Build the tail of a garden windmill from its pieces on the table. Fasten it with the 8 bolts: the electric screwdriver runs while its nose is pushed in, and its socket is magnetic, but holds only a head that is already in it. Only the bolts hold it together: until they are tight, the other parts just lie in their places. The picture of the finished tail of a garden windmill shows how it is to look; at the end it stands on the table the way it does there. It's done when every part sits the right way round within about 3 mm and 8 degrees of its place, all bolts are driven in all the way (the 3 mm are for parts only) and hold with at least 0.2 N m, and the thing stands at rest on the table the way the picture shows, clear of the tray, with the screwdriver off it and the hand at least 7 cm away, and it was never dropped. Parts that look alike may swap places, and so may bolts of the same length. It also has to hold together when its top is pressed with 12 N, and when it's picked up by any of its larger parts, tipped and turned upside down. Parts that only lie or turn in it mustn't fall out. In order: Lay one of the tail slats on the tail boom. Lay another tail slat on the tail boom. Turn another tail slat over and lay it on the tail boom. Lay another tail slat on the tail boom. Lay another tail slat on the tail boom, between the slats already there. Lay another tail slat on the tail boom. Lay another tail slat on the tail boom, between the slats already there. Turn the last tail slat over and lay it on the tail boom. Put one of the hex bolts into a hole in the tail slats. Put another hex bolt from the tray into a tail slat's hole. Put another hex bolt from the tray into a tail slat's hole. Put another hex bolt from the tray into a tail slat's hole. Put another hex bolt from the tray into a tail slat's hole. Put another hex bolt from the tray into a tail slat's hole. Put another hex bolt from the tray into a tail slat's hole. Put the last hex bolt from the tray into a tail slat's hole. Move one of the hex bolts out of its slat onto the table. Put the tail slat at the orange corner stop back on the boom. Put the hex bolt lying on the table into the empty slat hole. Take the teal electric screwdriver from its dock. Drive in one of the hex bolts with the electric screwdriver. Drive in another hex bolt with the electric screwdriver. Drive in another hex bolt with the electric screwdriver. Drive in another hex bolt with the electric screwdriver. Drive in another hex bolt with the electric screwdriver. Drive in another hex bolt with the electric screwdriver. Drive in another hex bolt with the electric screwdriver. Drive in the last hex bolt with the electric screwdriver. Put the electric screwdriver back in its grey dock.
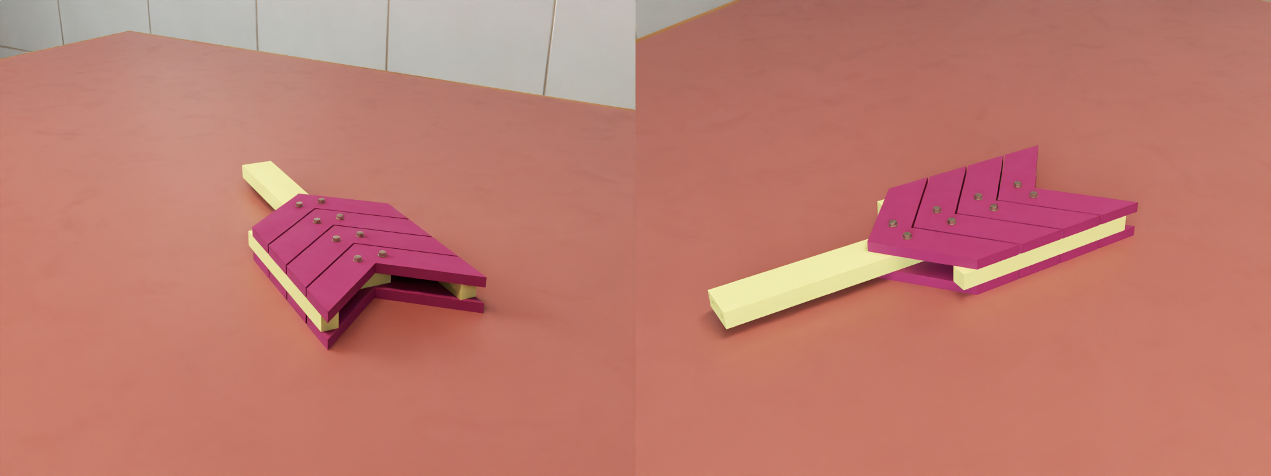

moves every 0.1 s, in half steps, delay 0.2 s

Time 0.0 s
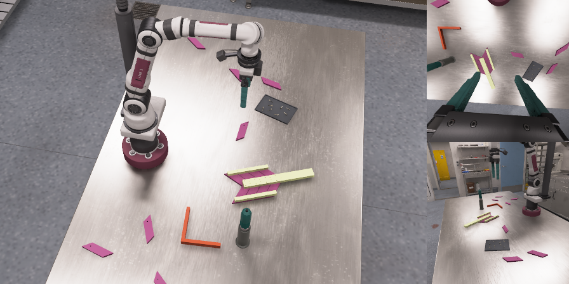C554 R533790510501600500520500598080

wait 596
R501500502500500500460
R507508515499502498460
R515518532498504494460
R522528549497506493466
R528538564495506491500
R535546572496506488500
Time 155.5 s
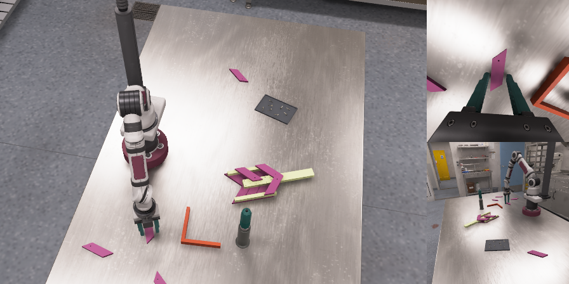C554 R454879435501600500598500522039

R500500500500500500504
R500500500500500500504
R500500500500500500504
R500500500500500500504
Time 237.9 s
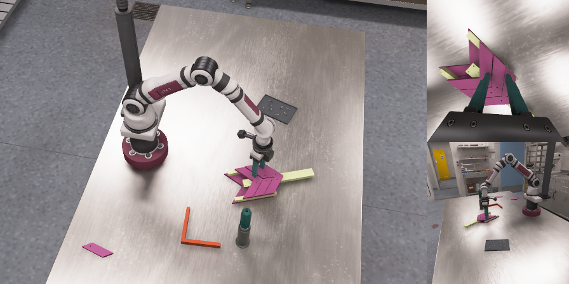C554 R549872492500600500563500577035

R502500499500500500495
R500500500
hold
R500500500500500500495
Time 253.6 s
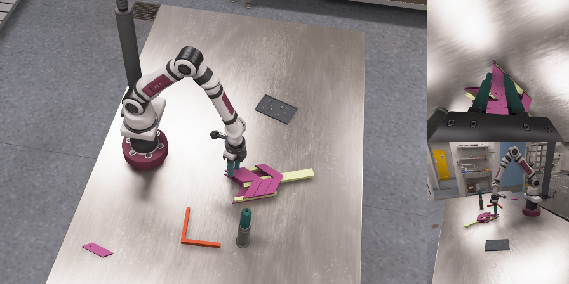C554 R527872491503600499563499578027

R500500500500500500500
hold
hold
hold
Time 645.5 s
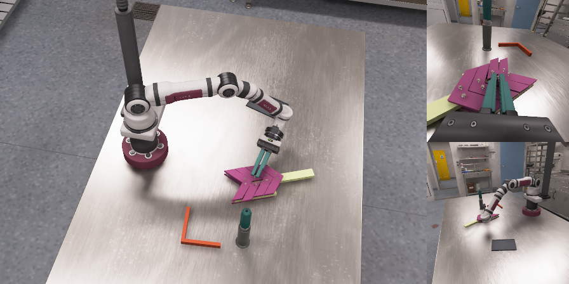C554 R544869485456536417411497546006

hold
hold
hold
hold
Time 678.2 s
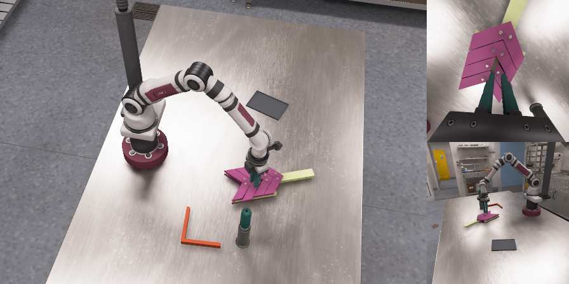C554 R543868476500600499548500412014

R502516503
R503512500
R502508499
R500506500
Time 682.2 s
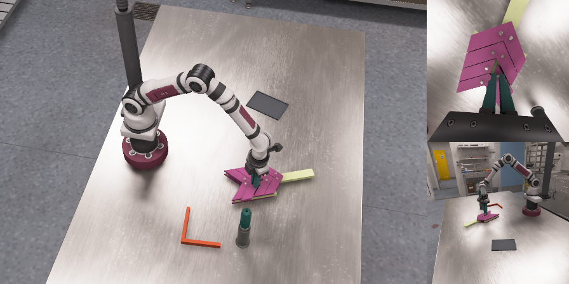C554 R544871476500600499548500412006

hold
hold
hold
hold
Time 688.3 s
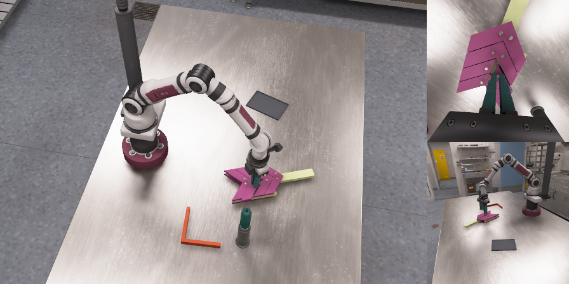C554 R544871476500600499548500412006

hold
hold
hold
hold
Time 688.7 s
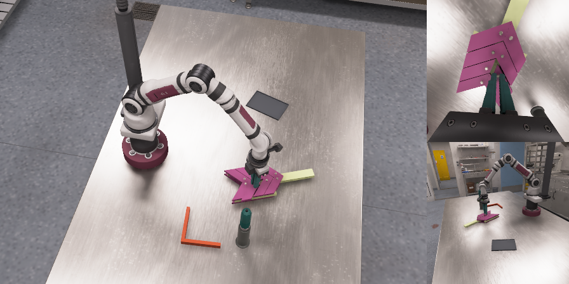C554 R544871476500600499548500412006

hold
hold
hold
hold
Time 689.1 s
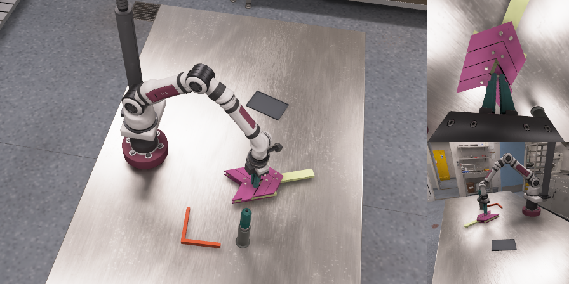C554 R544871476500600499548500412006

hold
hold
hold
hold
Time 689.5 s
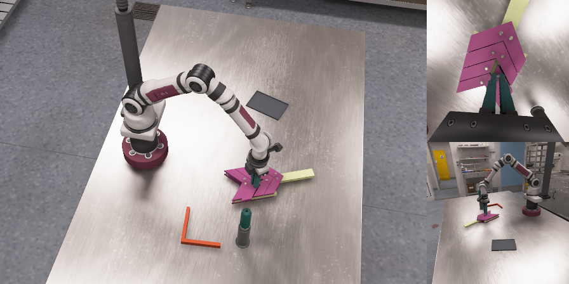C554 R544871476500600499548500412006

hold
hold
hold
hold
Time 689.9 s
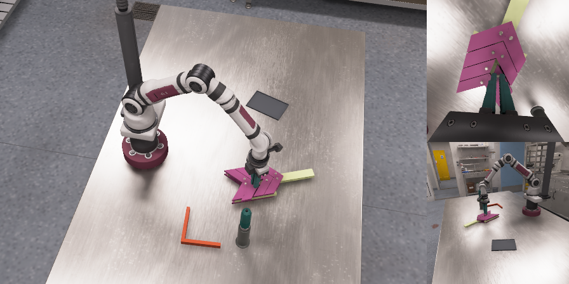C554 R544871476500600499548500412006

hold
hold
hold
hold
hold
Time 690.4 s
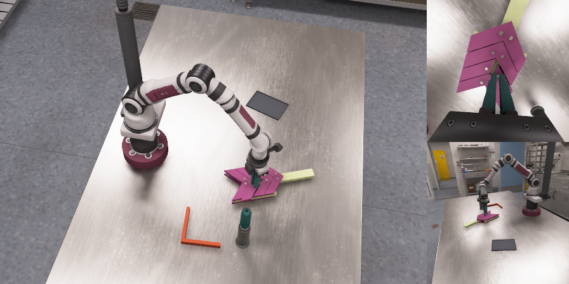C554 R544871476500600499548500412006

hold
hold
hold
hold
hold
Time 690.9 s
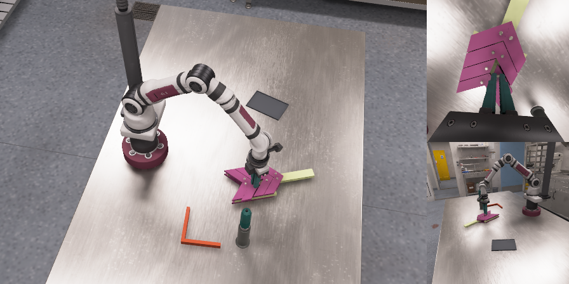C554 R544871476500600499548500412006

hold
hold
hold
hold
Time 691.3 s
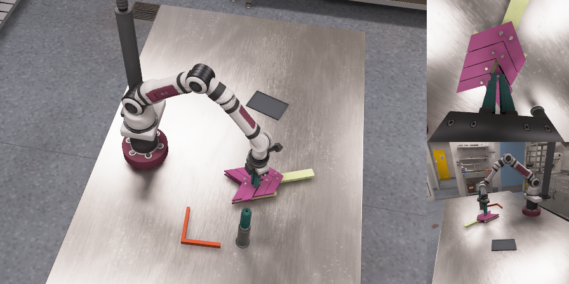C554 R544871476500600499548500412006

hold
hold
hold
hold
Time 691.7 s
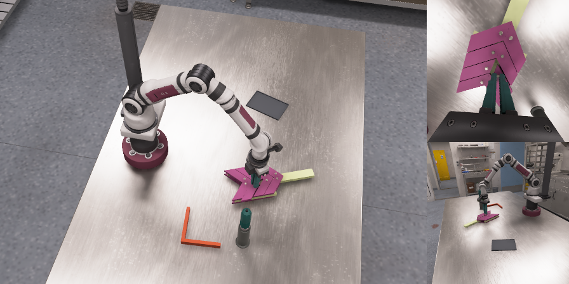C554 R544871476500600499548500412006

hold
hold
hold
hold
hold
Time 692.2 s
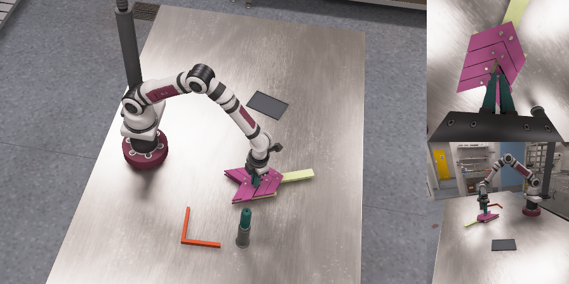C554 R544871476500600499548500412006

hold
hold
hold
hold
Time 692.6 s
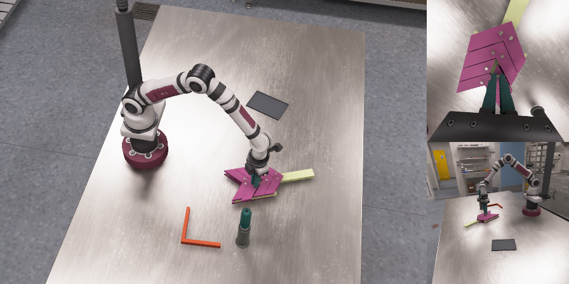C554 R544871476500600499548500412006

hold
hold
hold
hold
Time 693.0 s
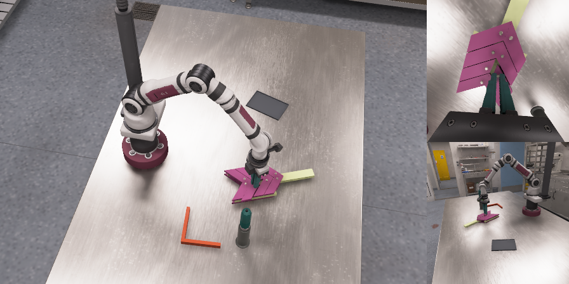C554 R544871476500600499548500412006

hold
hold
hold
hold
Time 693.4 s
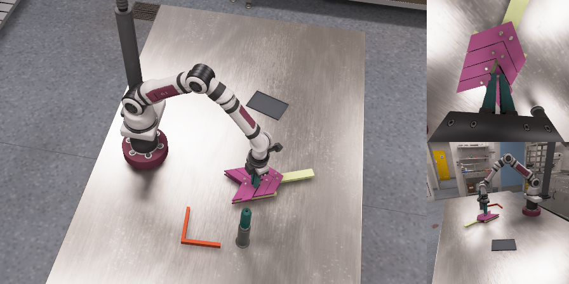C554 R544871476500600499548500412006

hold
hold
hold
hold
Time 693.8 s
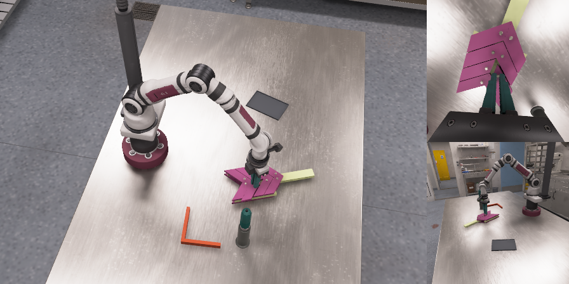C554 R544871476500600499548500412006

hold
hold
hold
hold
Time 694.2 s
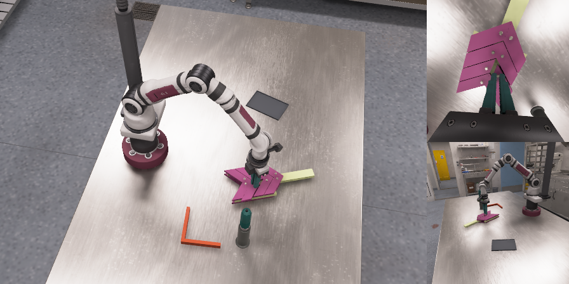C554 R544871476500600499548500412006

hold
hold
hold
hold
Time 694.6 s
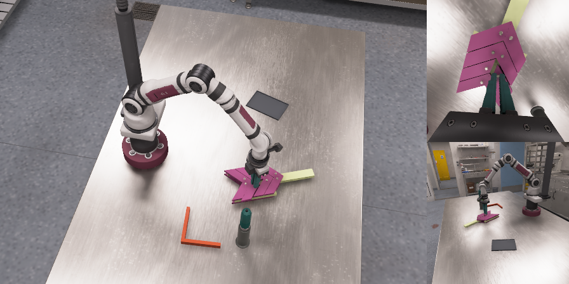C554 R544871476500600499548500412006

hold
hold
hold
hold
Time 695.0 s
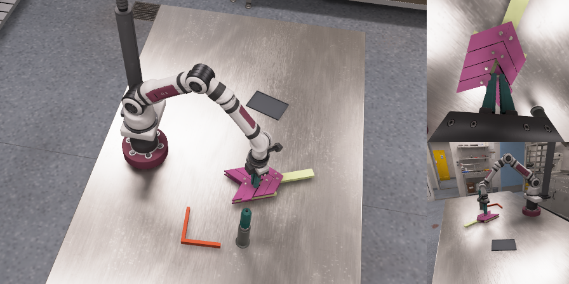C554 R544871476500600499548500412006

hold
hold
hold
hold
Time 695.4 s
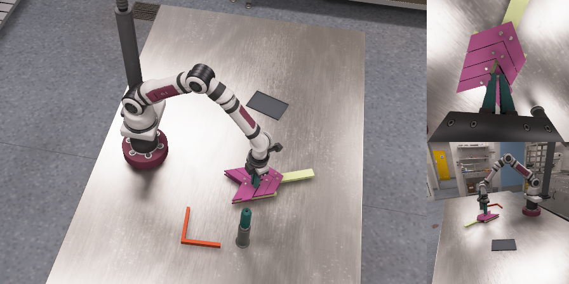C554 R544871476500600499548499412006

hold
hold
hold
hold
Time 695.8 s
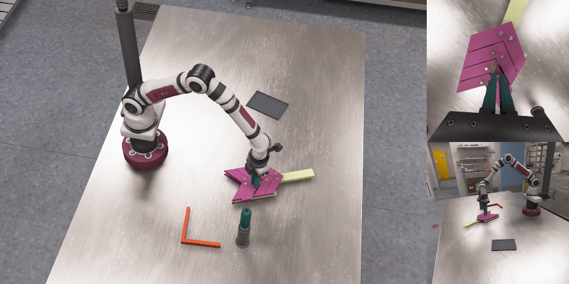C554 R544871476500600499548499412006

hold
hold
hold
hold
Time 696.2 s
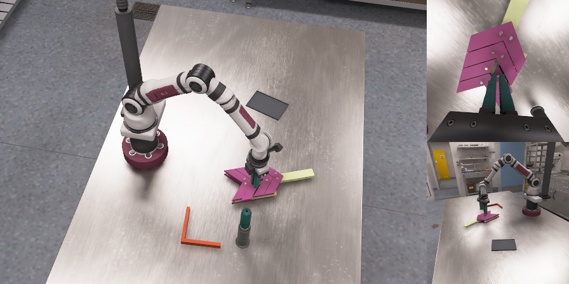C554 R544871476500600499548500412006

hold
hold
hold
hold
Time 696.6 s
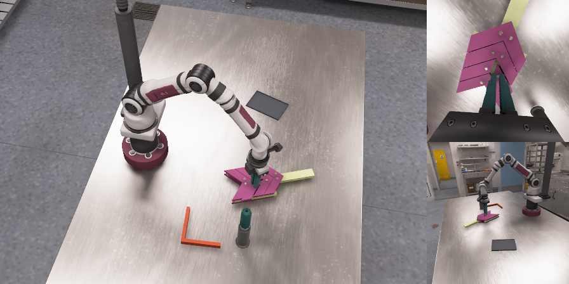C554 R544871476500600499548500412006

hold
hold
hold
hold
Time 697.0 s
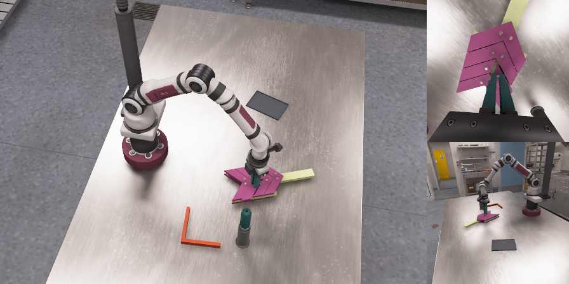C554 R544871476500600499548499412006

hold
hold
hold
hold
hold
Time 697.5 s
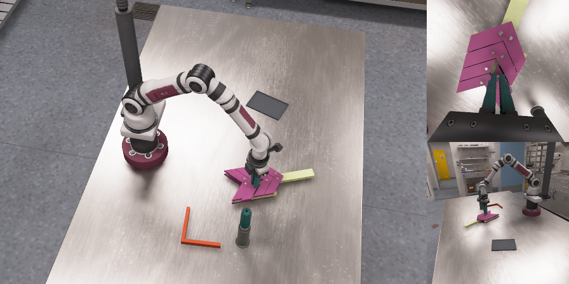C554 R544871476500600499548499412006

hold
hold
hold
hold
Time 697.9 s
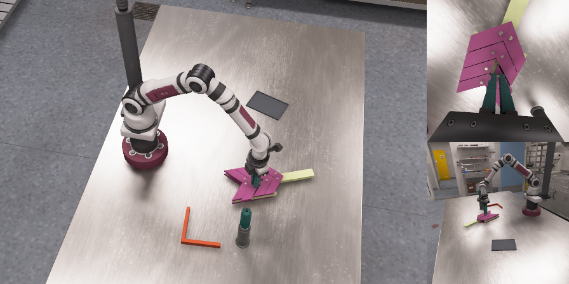C554 R544871476500600499548499412006

hold
hold
hold
hold
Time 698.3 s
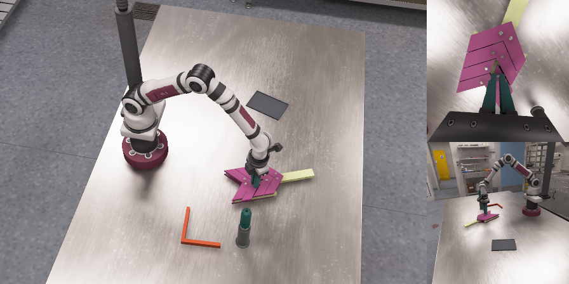C554 R544871476500600499548499412006

hold
hold
hold
hold
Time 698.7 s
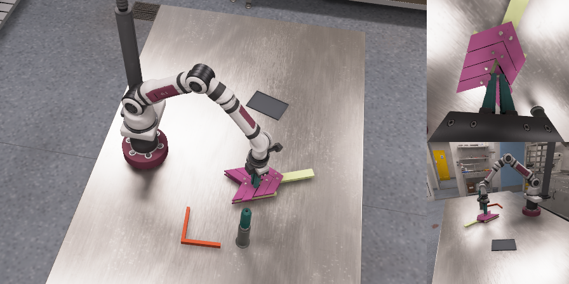C554 R544871476500600499548499412006

hold
hold
hold
hold
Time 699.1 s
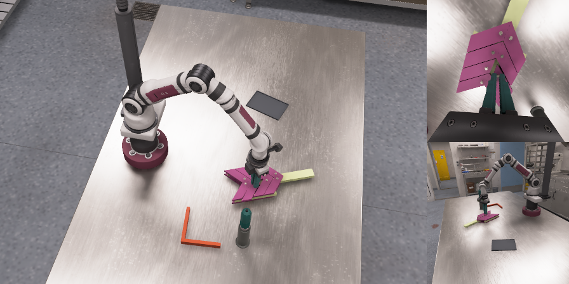C554 R544871476500600499548499412006

hold
hold
hold
hold
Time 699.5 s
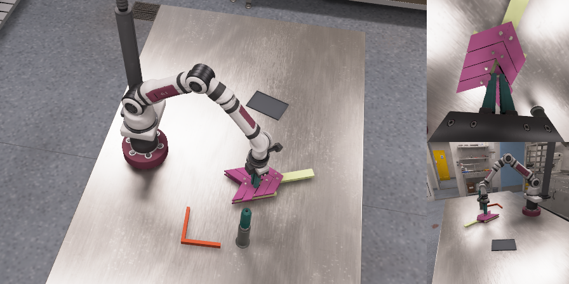C554 R544871476500600499548499412006

hold
hold
hold
hold
hold
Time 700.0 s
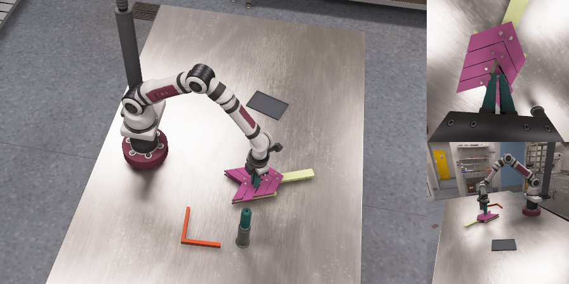C554 R544871476500600499548499412006

hold
hold
hold
hold
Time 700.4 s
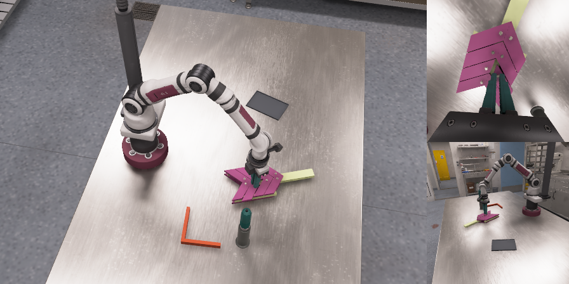C554 R544871476500600499548499412006

hold
hold
R499498498
hold
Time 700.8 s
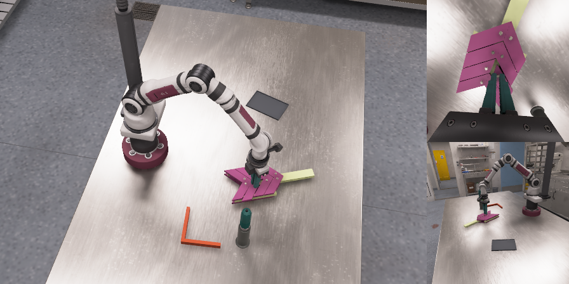C554 R544871476500600499548499412006

hold
R502498499
hold
R500498500
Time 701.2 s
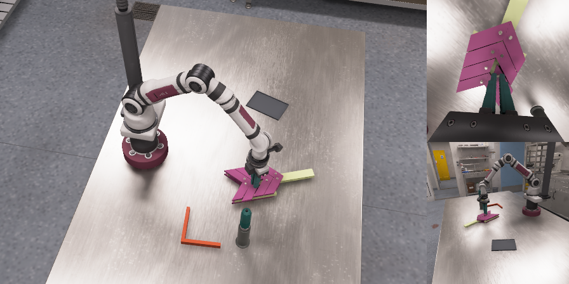C554 R544871476500600499548500412006

R500498500
R500498500
hold
R500498500
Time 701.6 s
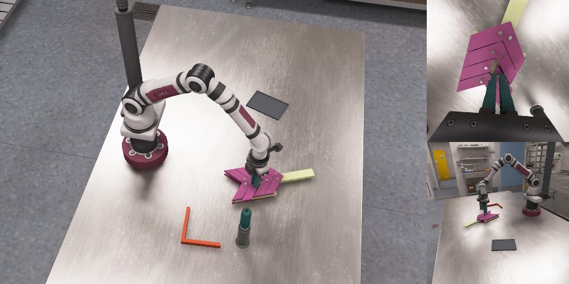C554 R544870476500600499548500412006

hold
R498496501
hold
hold
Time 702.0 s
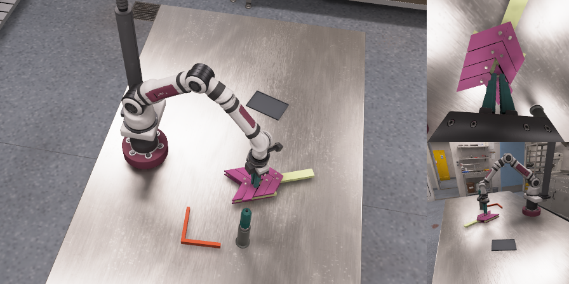C554 R544870476500600499548499412006

hold
hold
hold
hold
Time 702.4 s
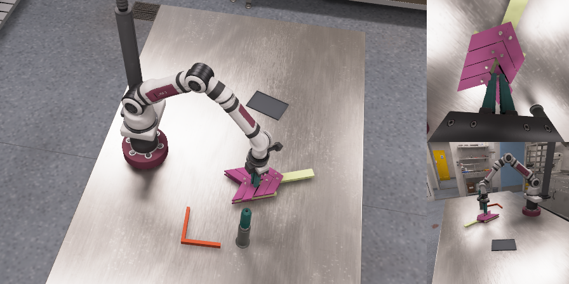C554 R544870476500600499548499412006

hold
hold
hold
hold
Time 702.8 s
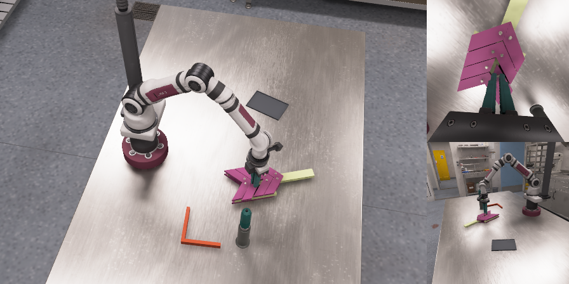C554 R544870476500600499548499412006

hold
hold
hold
hold
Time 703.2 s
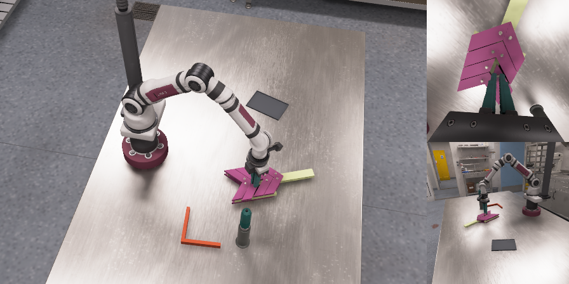C554 R544870476500600499548499412006

hold
hold
hold
hold
hold
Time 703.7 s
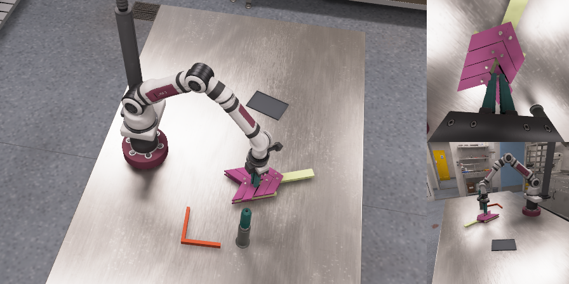C554 R544870476500600499548499412006

hold
hold
hold
hold
